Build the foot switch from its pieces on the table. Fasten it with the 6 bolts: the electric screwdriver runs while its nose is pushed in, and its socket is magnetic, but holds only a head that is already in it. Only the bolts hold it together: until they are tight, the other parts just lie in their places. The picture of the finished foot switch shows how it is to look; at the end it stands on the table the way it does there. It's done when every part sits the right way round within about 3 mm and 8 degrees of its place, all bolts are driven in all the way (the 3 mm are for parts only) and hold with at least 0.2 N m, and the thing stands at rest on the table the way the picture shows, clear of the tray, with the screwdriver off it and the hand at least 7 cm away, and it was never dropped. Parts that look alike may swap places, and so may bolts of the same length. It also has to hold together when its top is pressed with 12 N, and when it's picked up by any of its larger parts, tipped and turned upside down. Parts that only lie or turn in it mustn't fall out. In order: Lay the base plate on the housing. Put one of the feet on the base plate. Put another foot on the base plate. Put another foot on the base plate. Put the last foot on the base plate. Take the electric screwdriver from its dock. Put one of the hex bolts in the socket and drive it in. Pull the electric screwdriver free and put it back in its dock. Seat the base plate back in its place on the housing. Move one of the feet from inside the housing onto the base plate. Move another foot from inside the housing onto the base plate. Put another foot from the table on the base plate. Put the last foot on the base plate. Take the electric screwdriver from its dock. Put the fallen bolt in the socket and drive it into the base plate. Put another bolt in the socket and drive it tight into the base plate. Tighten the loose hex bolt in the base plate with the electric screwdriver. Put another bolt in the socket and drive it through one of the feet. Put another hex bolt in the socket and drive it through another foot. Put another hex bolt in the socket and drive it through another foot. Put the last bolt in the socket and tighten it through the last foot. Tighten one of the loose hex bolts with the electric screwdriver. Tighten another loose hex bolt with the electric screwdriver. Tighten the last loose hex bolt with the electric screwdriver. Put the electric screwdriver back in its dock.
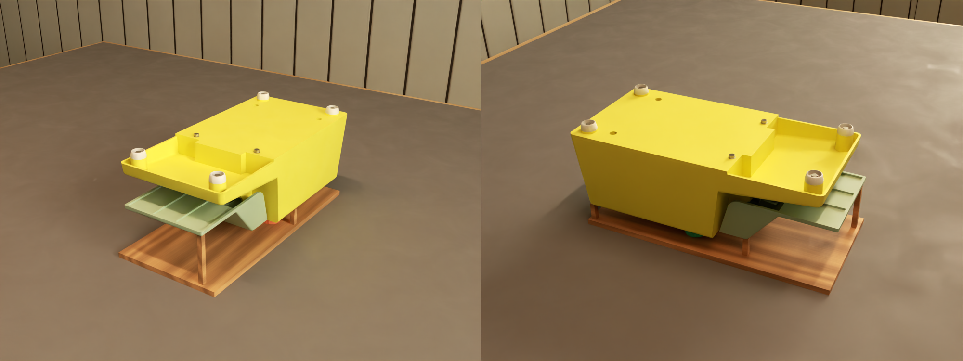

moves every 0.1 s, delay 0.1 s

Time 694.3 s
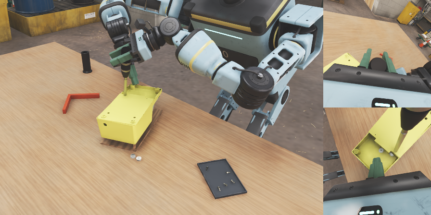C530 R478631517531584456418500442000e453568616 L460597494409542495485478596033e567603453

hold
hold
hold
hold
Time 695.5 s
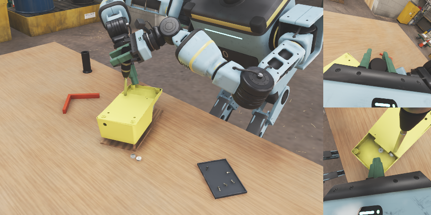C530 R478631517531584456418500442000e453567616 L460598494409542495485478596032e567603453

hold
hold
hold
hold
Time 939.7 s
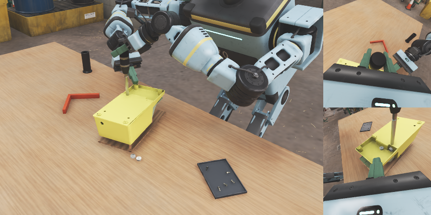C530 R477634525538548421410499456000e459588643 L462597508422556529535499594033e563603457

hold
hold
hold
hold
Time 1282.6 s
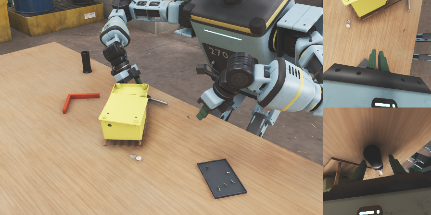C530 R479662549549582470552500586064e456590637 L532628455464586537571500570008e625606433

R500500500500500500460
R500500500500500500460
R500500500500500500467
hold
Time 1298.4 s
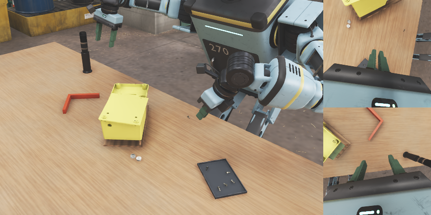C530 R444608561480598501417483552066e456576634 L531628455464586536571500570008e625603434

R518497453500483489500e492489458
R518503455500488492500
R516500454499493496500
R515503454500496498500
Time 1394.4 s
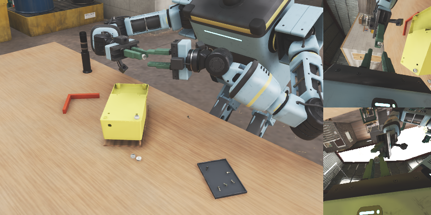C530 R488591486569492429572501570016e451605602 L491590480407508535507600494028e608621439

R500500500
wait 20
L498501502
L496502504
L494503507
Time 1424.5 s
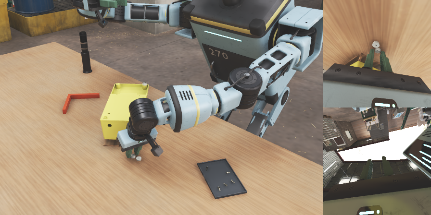C530 R470555504569492428572501570028e450587613 L478663453479591536413500450016e562606459

L500500500500500500495
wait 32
L501498500
L501495499
L500487498500498500500
L499479498500495500500
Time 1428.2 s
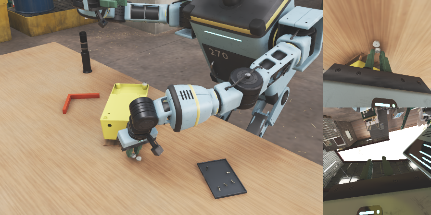C530 R470555504569492428572501570028e450587613 L478662452479591536413500450016e562606458

L496469499499491499500
L492461501499487499500
L487455505499482499500
L484454509499479499500
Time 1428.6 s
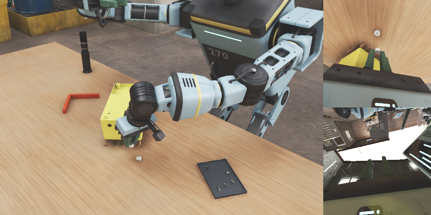C530 R470555504569492428572501570028e450587613 L476649452475591532421500439016e564600455

L479456514500478500500
L475460517500478500500
L472470519500478501500
L471482521500479502500
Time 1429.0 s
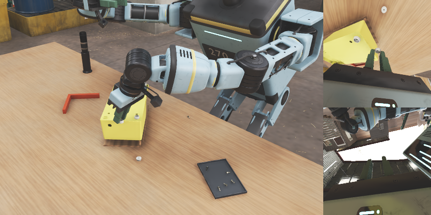C530 R470555504569492429572501570028e450587613 L468630458467592522444500417016e561590456

L475495519501482502500
L479504515501485501500
L486508509501490501500
L493508505500495501500
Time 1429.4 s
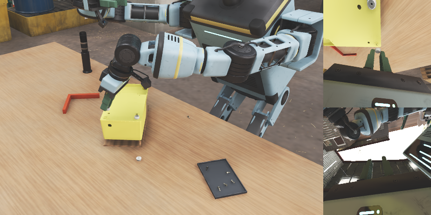C530 R470555504569492428572501570028e450587613 L457626466461591513469500405016e555587464

L498505502
hold
L500500500
hold
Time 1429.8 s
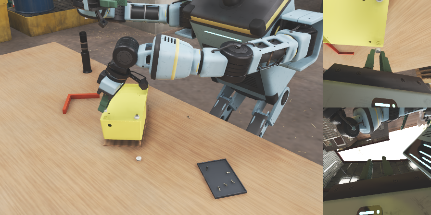C530 R470555504569492428572501570028e450587613 L455628467459591511474500404016e554588465

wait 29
L500501500
L500504500
L500508500
L500511501
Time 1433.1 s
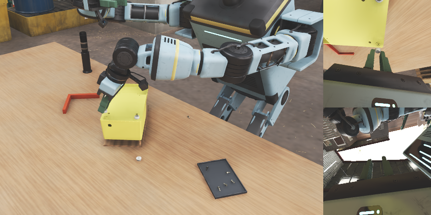C530 R470555504569492428572501570028e450587613 L455630467459591511473500404016e554588465

L501511501
L501509500
L500506500
L500503500
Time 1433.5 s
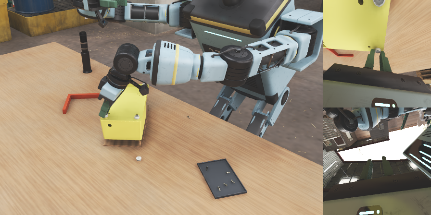C530 R470555504569492428572501570028e450587613 L455634467459591511473500404016e554591465

L500502500
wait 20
L500501500
hold
L500501500500500500514
L500501500500500500512
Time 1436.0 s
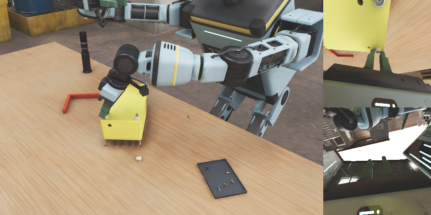C530 R470555504569492428572501570028e450587613 L455634467459591511473500404016e554591465

hold
hold
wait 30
L500499500
L500497500
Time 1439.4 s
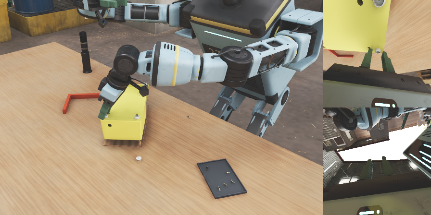C530 R470555504569492428572501570028e450587613 L455634467459591511473500404028e554591465

L501494499499501499500
L503490497498505498500
L507487495496509498500
L512486491494515497500
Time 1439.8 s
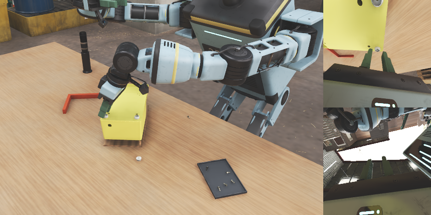C530 R470555504569492428572501570028e450587613 L456632467461591511470499405028e554589465

L517488487492521495500
L521492483490525494500
L524497481490528494500
L525502480491529493500
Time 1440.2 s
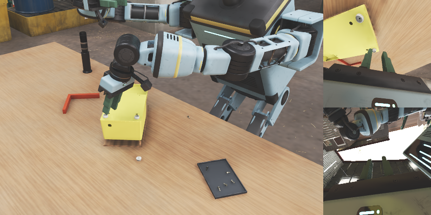C530 R470555504569492428572501570028e450587613 L462627461470595510444491418028e555585463

L525507480491529493500
L525511480492530493500
L524514481494530493500
L522517483495530493500
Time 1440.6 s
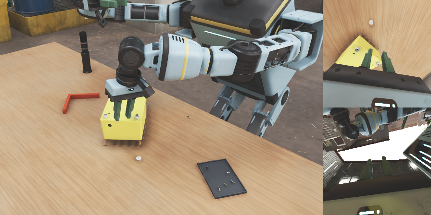C530 R470555504569492428572501570028e450587613 L473629453483598508413489452028e558585460

L519520485496529493500
L515523488497524494500
L512527491498519495500
L508529494498513496500
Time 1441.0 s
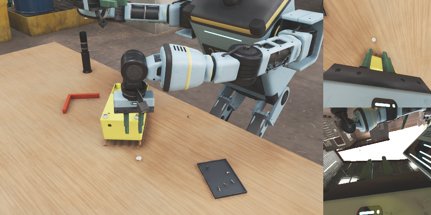C530 R470555504569492428572501570028e450587613 L481638446496600506400497491028e559588459

L503529497499508498500
L501527500
L500522500
L500515500
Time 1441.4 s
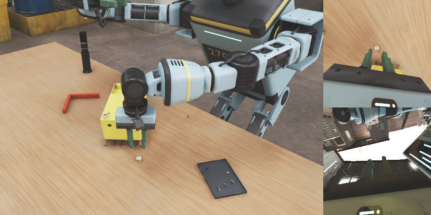C530 R470555504569492428572501570028e450587613 L484650444501600505400500505028e558594460

L499509500
L499505500
hold
hold
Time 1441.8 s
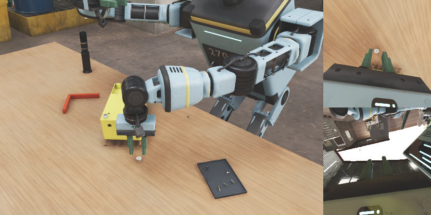C530 R470555504569492428572501570028e450587613 L483655444501600505400500505028e558596461

hold
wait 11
L501501500
L501505502
L500510503
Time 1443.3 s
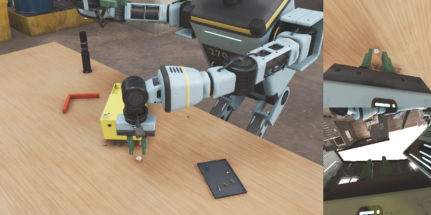C530 R470555504569492428572501570028e450587613 L484655444500600505400500505028e558596460

L500514505
L500515505
L500513502
L500509501
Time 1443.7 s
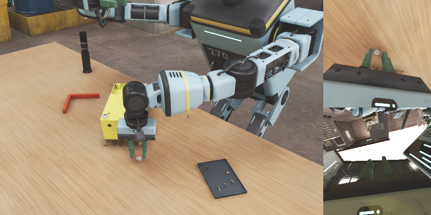C530 R470555504569492428572501570028e450587613 L484660446501600505400500505028e559599460

L500505500
L500503499
hold
hold
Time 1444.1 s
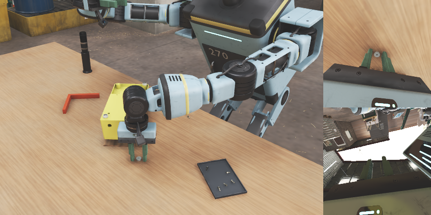C530 R470555504569492428572501570028e450587613 L484663446501600505400500505028e558600461

L500500500500500500495
hold
L500500500500500500495
hold
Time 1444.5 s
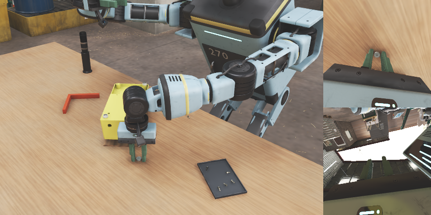C530 R470555504569492428572501570028e450587613 L484663446501600505400500505023e558601461

L500500500500500500495
hold
hold
hold
L500500500500500500495
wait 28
R500499500 L500499500
R501498499498501503500 L501496500
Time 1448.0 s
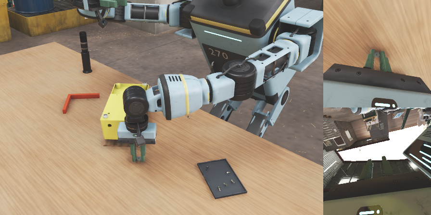C530 R470555504569492428572501570028e450587613 L484663446501600505400500505016e558601461

R502497497495503507500 L502492499
R505495494491505512500 L504487497
R507495491488507517500e500495500 L505482496
R509497489485508521500 L506477495
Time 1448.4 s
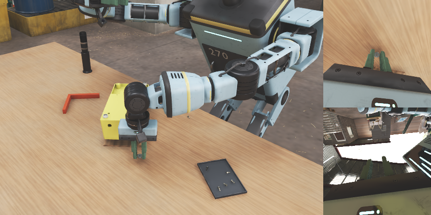C530 R472553502566494426574517565028e450587613 L485659445500600505400500505016e560599459

R510500488484509524500 L506474495500501500500
R511505487484510526500 L506473496502504502500
R510510487484510527500 L506475498504508504500
R509514488485509528500 L506476499506512508500
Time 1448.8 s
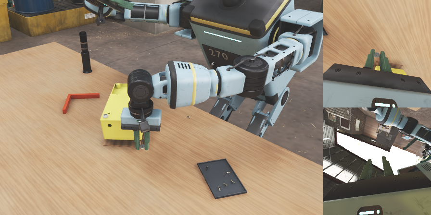C530 R476554497557499418568558546028e450586612 L488648443499600507400498509016e563594454

R509515489486508529500e500498502 L506478502507517511500
R509516489487508529500 L507479504508521514500
R508517490488508529500 L507479506509523517500
R508517491489507529500 L507479506508524519500
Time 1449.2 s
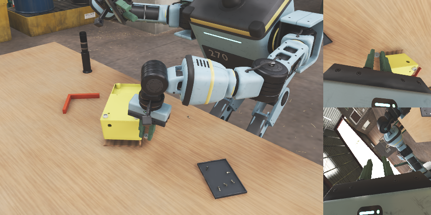C530 R480561492546503411539589524028e450586613 L490638444484597520409478534016e573593446

R507518491490506527500 L508480507507524520500
R507518491492505524500 L508479507506523521500
R508518492495504519500 L509480507505522521500
R509517492497503512500e501484498 L509480507504521522500
